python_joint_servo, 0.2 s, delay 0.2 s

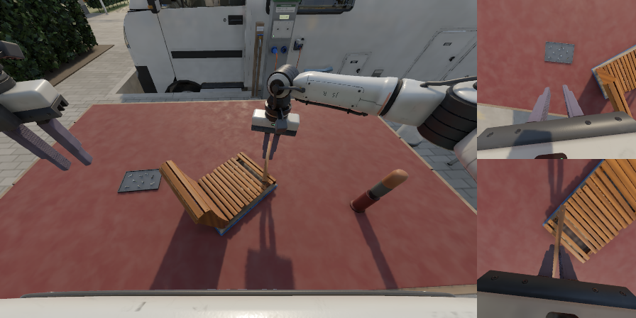R joints 90 22 -97 78 -88 84 -112, 529 -106 111, -1 0 -100, 22 98 0, 12. L joints 139 73 -124 112 -73 97 56, 379 373 259, 0 0 -100, 34 -94 0, 32. Torso joints 337. Base. Head 0 50. Camera 147 0 542, 64 0 -77, 0 -100 0
right.servo_j([1.579, 0.388, -1.688, 1.359, -1.537, 1.462, -1.952])
right.gripper.move(0.012)
left.servo_j([2.421, 1.275, -2.166, 1.960, -1.278, 1.698, 0.978])
left.gripper.move(0.032)
torso.move(0.337)
base.move(0.000, 0.000, 0.000)
head.move(-0.002, 0.872)

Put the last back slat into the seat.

right.servo_j([1.549, 0.265, -1.684, 1.284, -1.556, 1.451, -2.440])
right.gripper.move(0.009)
left.gripper.move(0.033)
